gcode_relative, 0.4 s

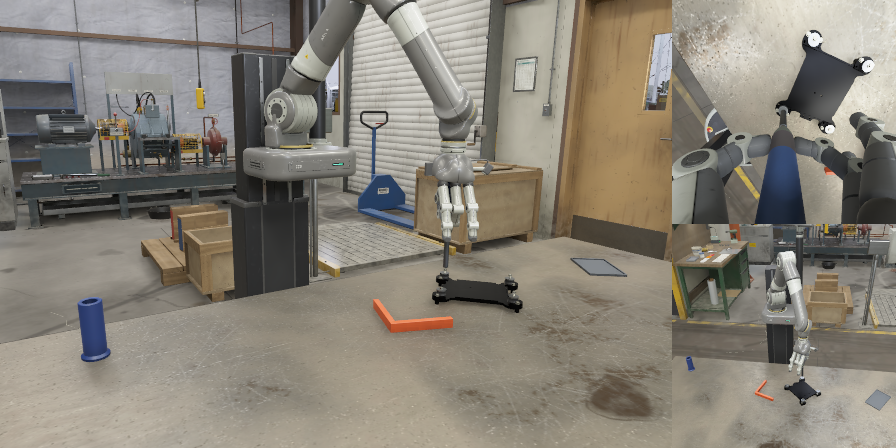R 480 217 159, -1 0 -100, 88 -47 -1, 23, tips 0 -26 157, 30 94 176, 0 20 160, -30 94 176. Base. Camera 1335 -644 426, -83 52 -22, 53 85 0

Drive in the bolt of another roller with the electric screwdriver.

G91 G1 X0.4 Y-0.2 Z-2.5 A0.0 B0.0 C0.0 S7.7
